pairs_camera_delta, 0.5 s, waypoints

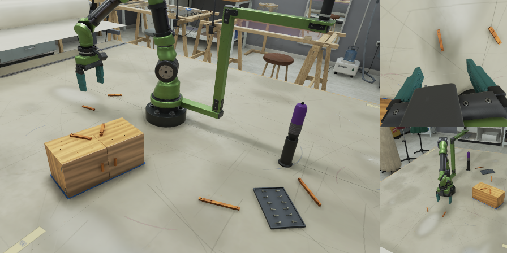R -400 -174 1169, -4 87 50, 41 -44 80, 92. Camera 1348, 6 -86 -51

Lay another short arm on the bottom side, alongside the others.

position x=-24 y=+42 z=+35 rotation rx=-11.4 ry=+12.2 rz=-22.0 grip=-15
